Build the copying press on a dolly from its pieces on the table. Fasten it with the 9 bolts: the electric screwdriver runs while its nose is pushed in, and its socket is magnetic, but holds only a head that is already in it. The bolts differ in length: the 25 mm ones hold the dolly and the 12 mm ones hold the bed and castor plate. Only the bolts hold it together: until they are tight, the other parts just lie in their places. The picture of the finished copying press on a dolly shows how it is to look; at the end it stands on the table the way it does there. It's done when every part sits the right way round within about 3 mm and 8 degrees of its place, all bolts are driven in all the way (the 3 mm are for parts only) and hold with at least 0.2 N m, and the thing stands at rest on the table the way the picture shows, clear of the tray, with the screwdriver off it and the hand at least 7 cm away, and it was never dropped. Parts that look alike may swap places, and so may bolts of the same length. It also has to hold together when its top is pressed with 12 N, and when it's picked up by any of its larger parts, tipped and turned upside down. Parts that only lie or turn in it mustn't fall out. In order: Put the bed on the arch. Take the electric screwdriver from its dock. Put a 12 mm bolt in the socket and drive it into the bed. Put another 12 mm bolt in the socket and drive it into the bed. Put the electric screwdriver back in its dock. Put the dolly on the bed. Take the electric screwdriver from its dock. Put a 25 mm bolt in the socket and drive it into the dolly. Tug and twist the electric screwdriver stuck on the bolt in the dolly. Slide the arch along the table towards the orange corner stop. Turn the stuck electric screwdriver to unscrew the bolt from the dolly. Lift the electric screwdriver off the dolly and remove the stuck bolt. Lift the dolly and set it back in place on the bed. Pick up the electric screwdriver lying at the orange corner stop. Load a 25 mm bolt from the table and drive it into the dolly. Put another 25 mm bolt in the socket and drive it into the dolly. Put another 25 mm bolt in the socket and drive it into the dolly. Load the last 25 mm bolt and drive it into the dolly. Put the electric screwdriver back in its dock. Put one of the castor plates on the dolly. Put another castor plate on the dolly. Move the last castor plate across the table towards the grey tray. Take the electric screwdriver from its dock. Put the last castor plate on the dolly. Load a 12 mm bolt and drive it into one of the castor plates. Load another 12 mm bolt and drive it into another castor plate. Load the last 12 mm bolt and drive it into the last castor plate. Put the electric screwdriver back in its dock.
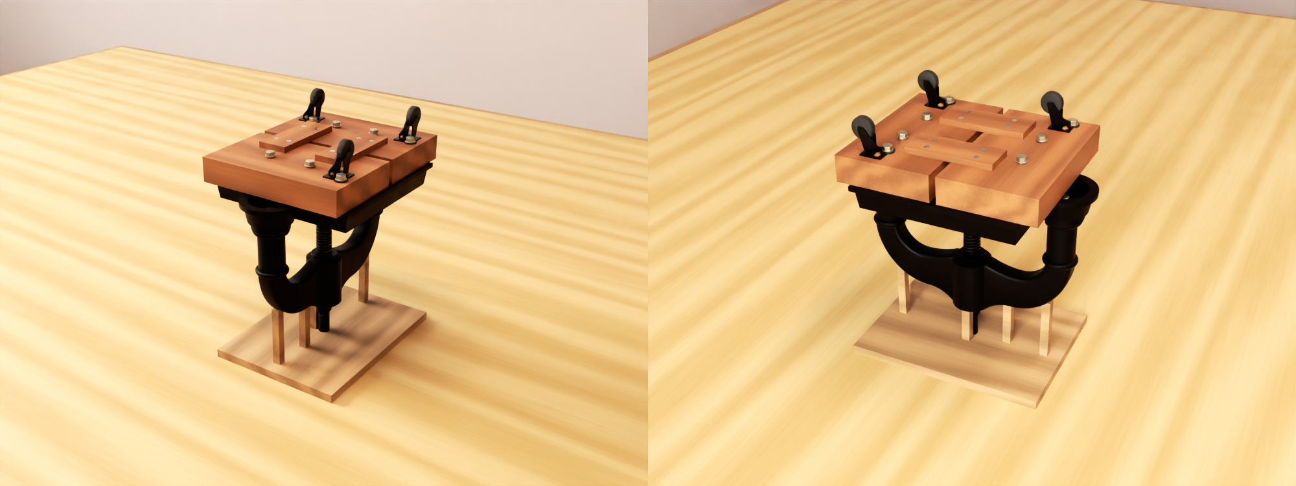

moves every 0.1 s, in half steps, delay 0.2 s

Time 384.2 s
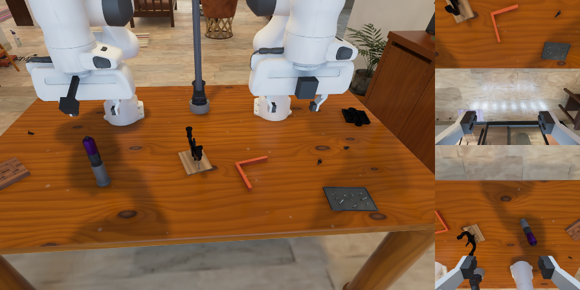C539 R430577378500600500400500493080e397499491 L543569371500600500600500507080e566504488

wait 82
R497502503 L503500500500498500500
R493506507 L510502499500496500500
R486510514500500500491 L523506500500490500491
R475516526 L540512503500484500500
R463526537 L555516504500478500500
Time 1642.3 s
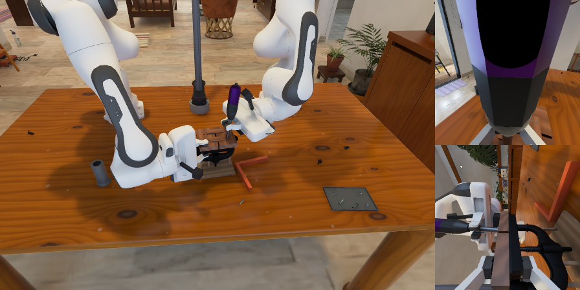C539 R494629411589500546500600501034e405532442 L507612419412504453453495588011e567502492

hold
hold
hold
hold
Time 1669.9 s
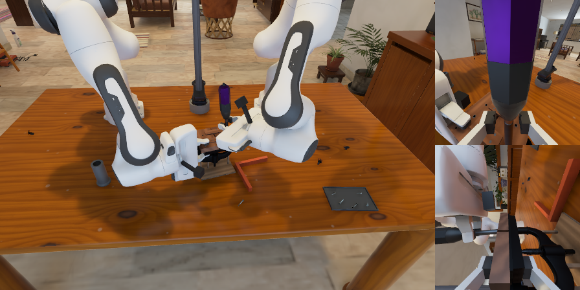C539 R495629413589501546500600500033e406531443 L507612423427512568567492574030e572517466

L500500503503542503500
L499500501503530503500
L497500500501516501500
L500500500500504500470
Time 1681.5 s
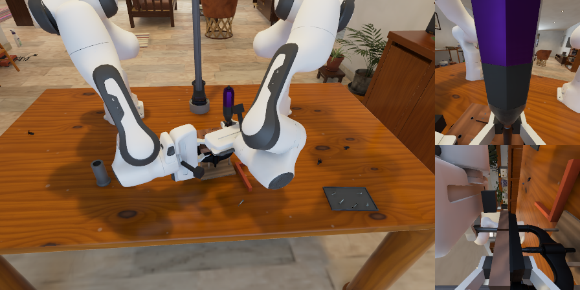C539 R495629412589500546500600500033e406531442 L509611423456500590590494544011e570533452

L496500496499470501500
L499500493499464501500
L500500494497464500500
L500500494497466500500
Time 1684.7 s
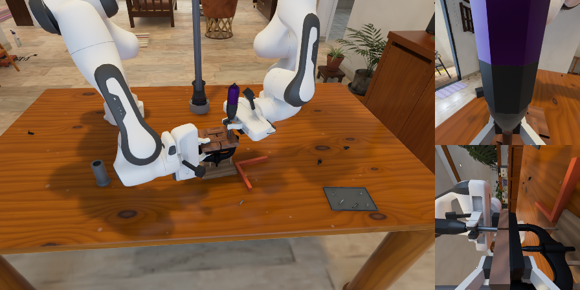C539 R496629413588501547500600499034e406531443 L508611419412500453453495588010e568502492

hold
hold
hold
hold
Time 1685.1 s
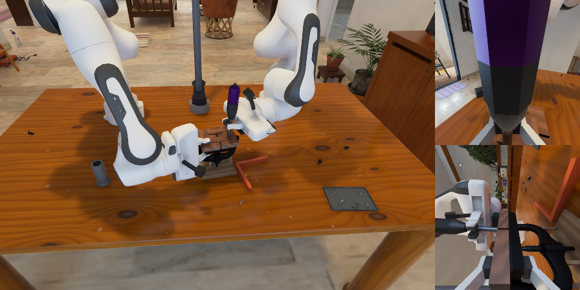C539 R496629413588500547500600499034e406531443 L508611419412500453453495588010e568503491

hold
hold
hold
hold
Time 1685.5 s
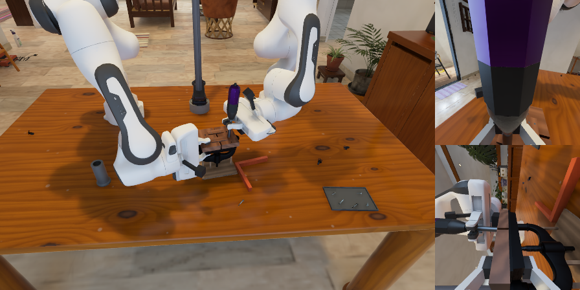C539 R496629413588501547500600499034e406531443 L508611419412500453453495588010e568502491

hold
hold
hold
hold
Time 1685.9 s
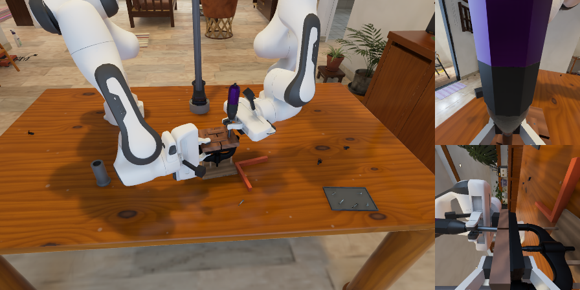C539 R496629413589500546500600499033e406531443 L508611419411500454454495588010e568503491

hold
hold
hold
hold
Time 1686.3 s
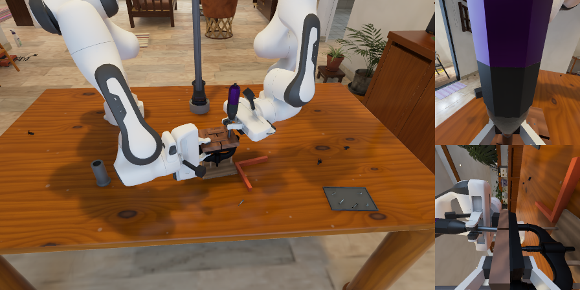C539 R496629413588500547500600499034e406531443 L508611419412500453453495588010e568503491

hold
L501500504
hold
hold
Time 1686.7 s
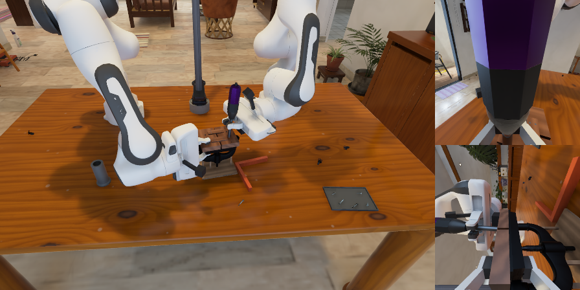C539 R496629413588500547500600499034e406531443 L508611419412500452452495588010e568502492

hold
hold
hold
hold
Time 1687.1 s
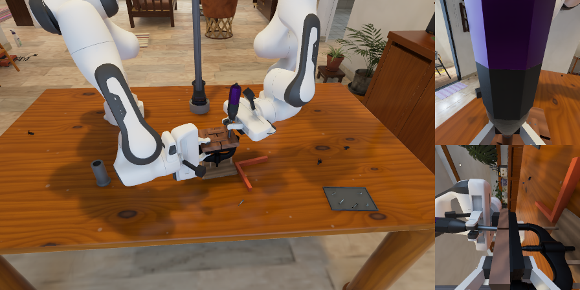C539 R496629413588500547500600499034e406531443 L508611419412500452452495588010e568502491

hold
hold
hold
hold
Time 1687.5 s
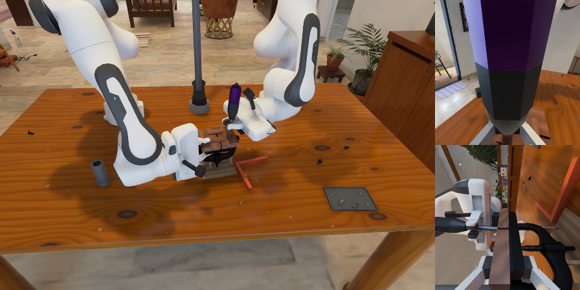C539 R496629413588501547500600499034e406531443 L508611419412500453453495588010e568502492

hold
hold
hold
hold
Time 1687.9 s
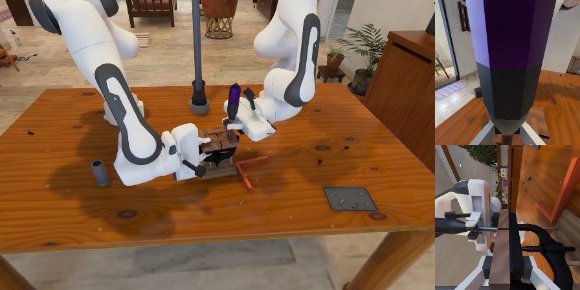C539 R496629413589500546500600499033e406531443 L508611419412500453453495588010e568503491

hold
hold
hold
hold
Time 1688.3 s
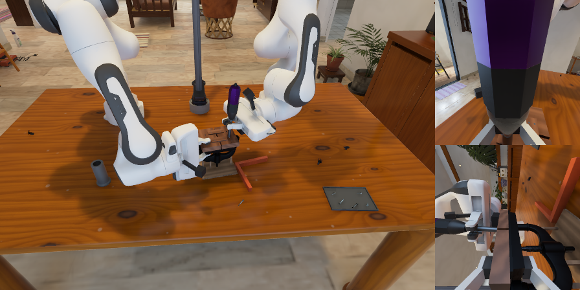C539 R496629413589500547500600499034e406531443 L508611419412500453453495588010e568502491

hold
hold
hold
hold
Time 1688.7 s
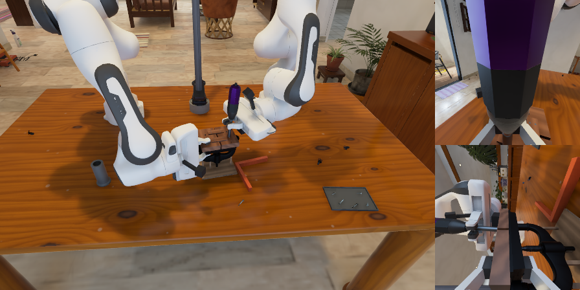C539 R496629413588501547500600499034e406531443 L508611419412500453453495588010e568502492

hold
hold
L501500504501500499520
hold
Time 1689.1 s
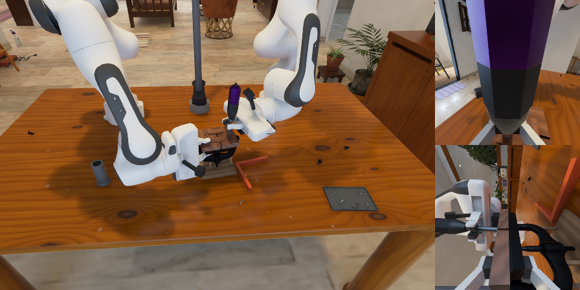C539 R496629413589500546500600499034e406531443 L508611419411500454454495589010e568503491

hold
hold
hold
L499500501499506499500
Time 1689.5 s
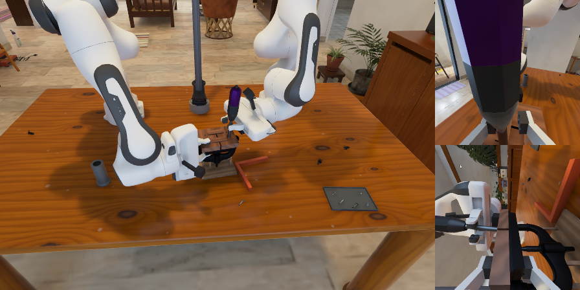C539 R496629413589500546500600500034e406531443 L508611419411501454454494589030e568502492

L499500501497516500500
L501500501499530501500
L501500504499544501500
L503500503497552500500
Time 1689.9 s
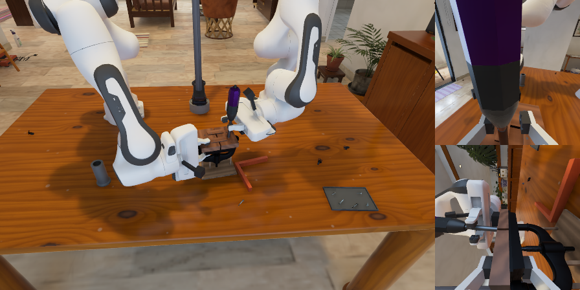C539 R495629413589500546500600500034e406531443 L508611420408500461461495592030e569503491

L501500504497554500500
L504500504496554501500
L504500504497554503500
L504502504499554501500
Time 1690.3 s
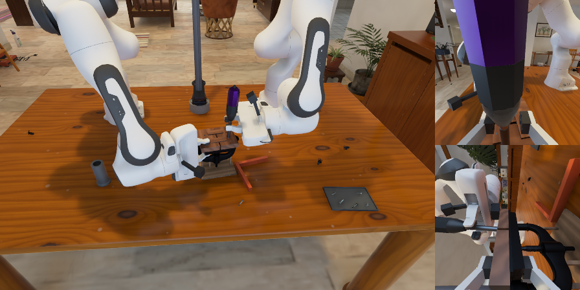C539 R495629413589500546500600500034e406531443 L508611421400500498498497600030e573507482

L503500503497556500500
L504500504496554501500
L504500504497554503500
L503500506499554501500
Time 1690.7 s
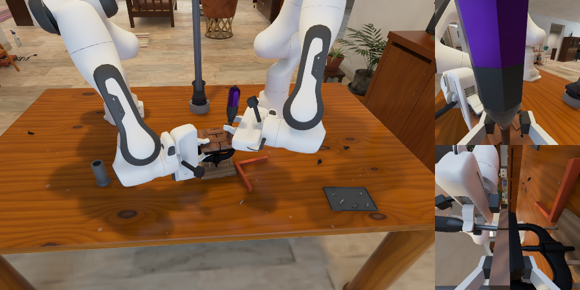C539 R495629413589500546500600500034e406531443 L510611422409500542542500591030e576516468

L504500504499554501500
L506500503497554503500
L504502501497554503500
L501500501499548501500
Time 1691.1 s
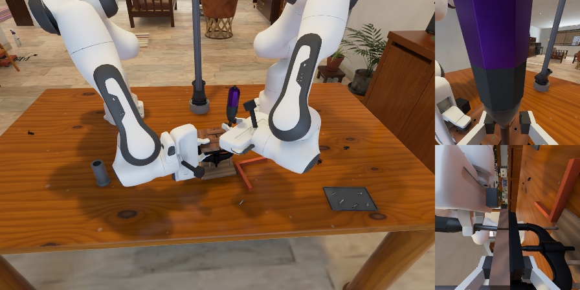C539 R495629413589500546500600500034e406531443 L511611423429500571571501571030e575522461

L501500501499536501500
L501498501499522501500
L499498501501510501470
L499500501
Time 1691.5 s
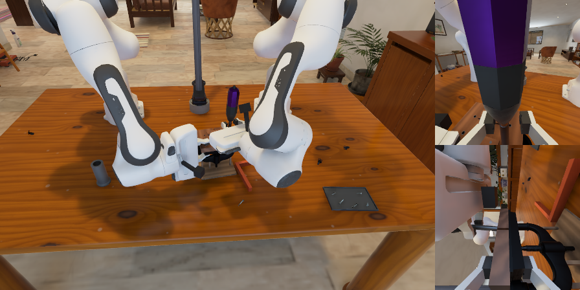C539 R495629413589500546500600500034e406531442 L512611423455501589589502545030e571532453

hold
hold
hold
L501500499499494499500
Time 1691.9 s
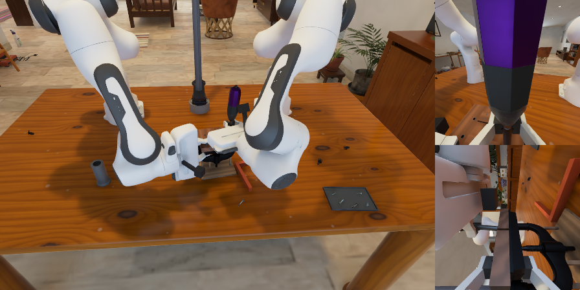C539 R495629413588501547499600500033e406531443 L511611423457500590590503543011e571533452

L503500497499488499500
L504498496499478499500
L501498496500468497500
L501498496500464497500
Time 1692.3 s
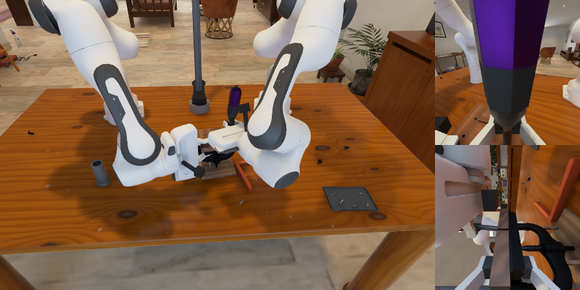C539 R495629413589501546500600500034e406531443 L511611423452499587587503548011e571532453

L503500497500464497500
L503500497499464499500
L503500497499462496500
L504500496500462497500
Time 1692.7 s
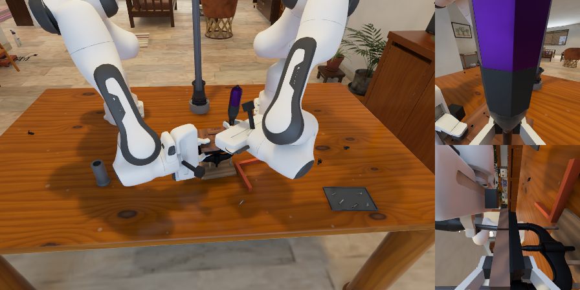C539 R495629413589501546500600500034e406531443 L510611423431499573572503569011e574525458

L503500497501464499500
L503500497500464497500
L503498497500462497500
L504498496500462497500
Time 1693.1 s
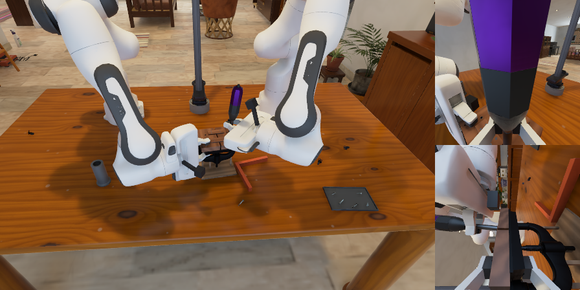C539 R496629413589501546500600500034e406531443 L509611423414499552552503586011e576519464

L504500496503464497500
L506500497503464497500
L504500499501464499500
L506500500500464497500
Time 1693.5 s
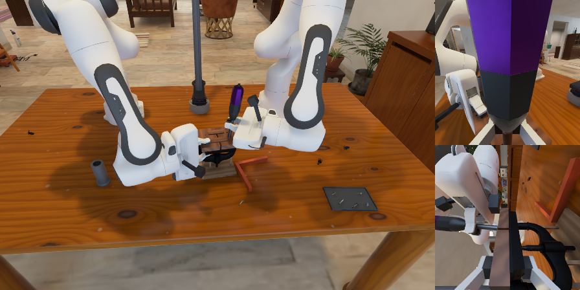C539 R496629413589501547500600500034e406531443 L509611422404499527527503596011e576513472

L504500501503464497500
L506500500503464497500
L506502500503464497500
L504502501503464497500
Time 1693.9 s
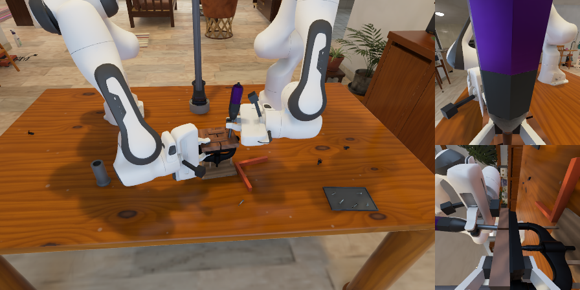C539 R496629413588501547500600499034e406531443 L509611421400499500500503600011e575508479

L504502501503464497500
L504502501503464500500
L504502501503462500500
L504502504503468497500
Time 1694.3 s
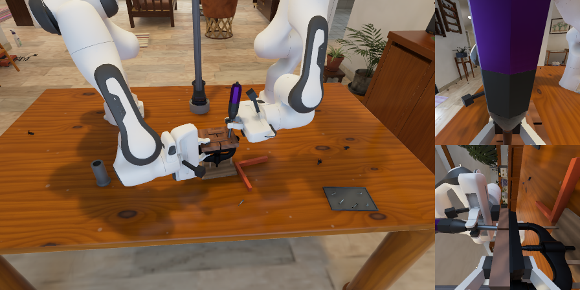C539 R496629413588500547500600499034e406531443 L509611420403499474474503597011e572505486

L504502504503476497500
L504502504504486499500
hold
hold
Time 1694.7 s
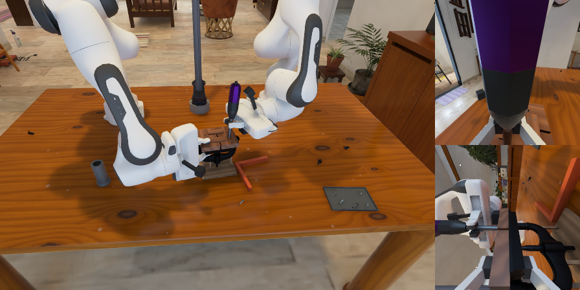C539 R496629413588500547500600499034e406531443 L509611420411499454454503589011e569503491

hold
hold
hold
hold
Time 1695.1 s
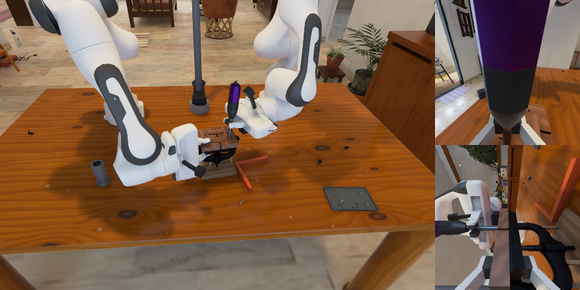C539 R496629413588500547500600499034e406531443 L509611420411499453453503588011e568502492

hold
hold
hold
hold
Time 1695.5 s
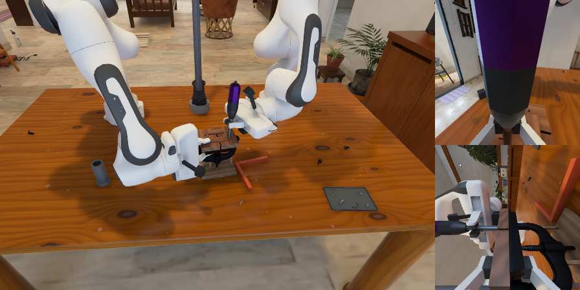C539 R496629413588500547500600499034e406531443 L509611420412499453453503588011e569502492

hold
hold
hold
hold
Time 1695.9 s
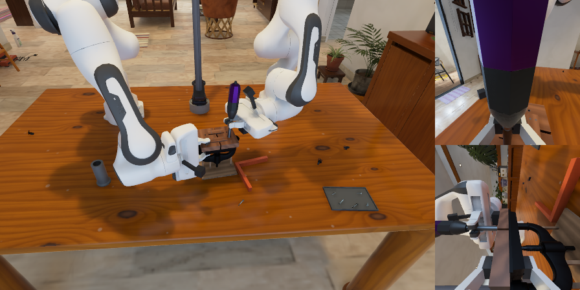C539 R496629413588500547500600499034e406531443 L510611420411500453453503588011e568502492

L501500504
hold
hold
hold
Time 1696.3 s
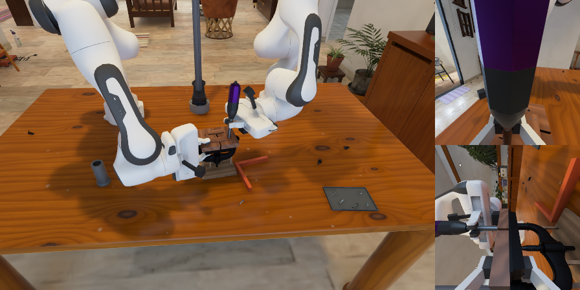C539 R496629413588500547500600499034e406531443 L509611420411499453453503588011e568502492

hold
hold
hold
hold
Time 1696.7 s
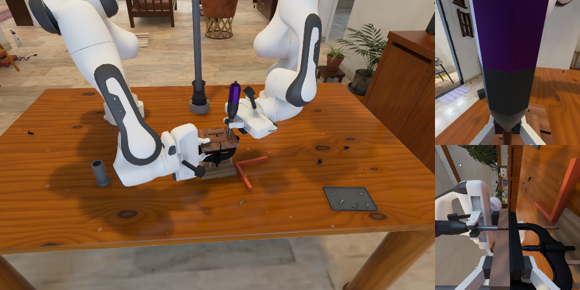C539 R496629413588500547500600499034e406531443 L509611420411500453454503588011e568502492

hold
hold
hold
hold
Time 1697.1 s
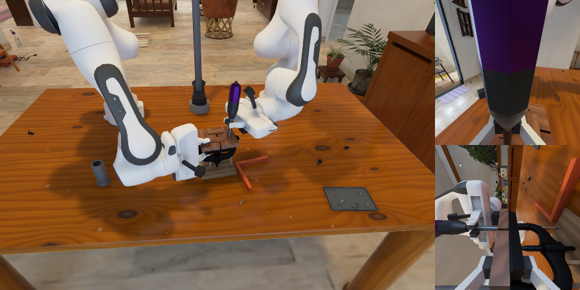C539 R496629413588500547500600499034e406531443 L509611420411500453453503588011e568502492

hold
hold
hold
hold
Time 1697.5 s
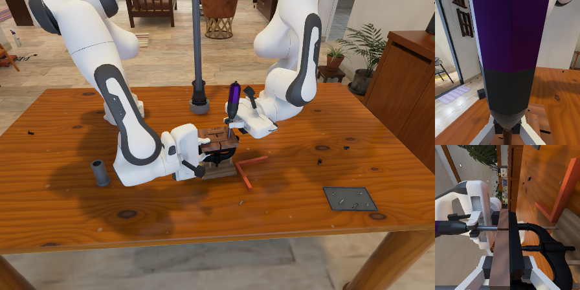C539 R496629413589500547500600499034e406531443 L509611420411499454454503589011e568502492

hold
hold
hold
hold
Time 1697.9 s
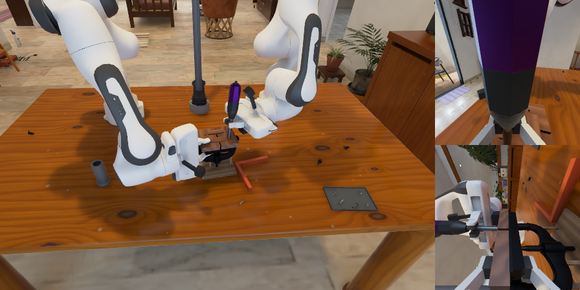C539 R496629413589500547500600499034e406531443 L509611420411499453453503588011e568502492

hold
hold
hold
hold
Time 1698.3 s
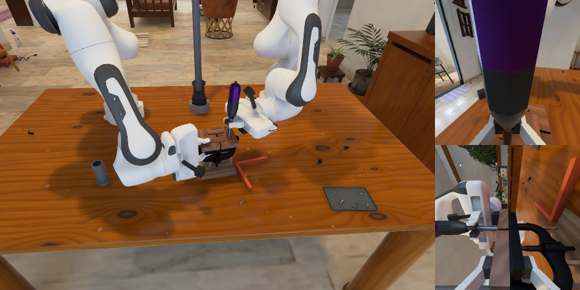C539 R496629413589500547500600499034e406531443 L509611420411499454454503588011e568502492

hold
hold
hold
hold
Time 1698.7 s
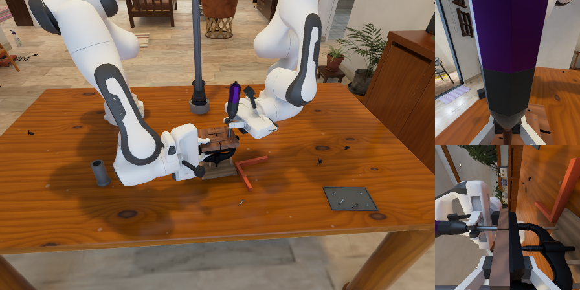C539 R496629413588500547500600499034e406531443 L509611420412499453453503588011e568502492

hold
hold
hold
hold
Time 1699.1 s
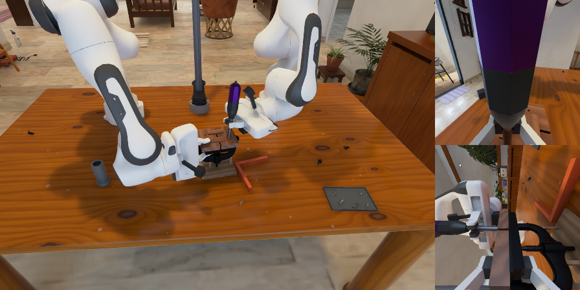C539 R496629413588500547500600499034e406531443 L509611420411499453453503588011e568502492

hold
hold
hold
L501502504503498500519
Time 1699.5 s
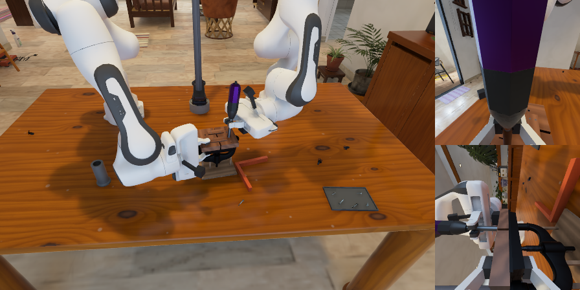C539 R496629413589500547500600499034e406531443 L509611420411499454454503588011e568502492

hold
hold
hold
hold
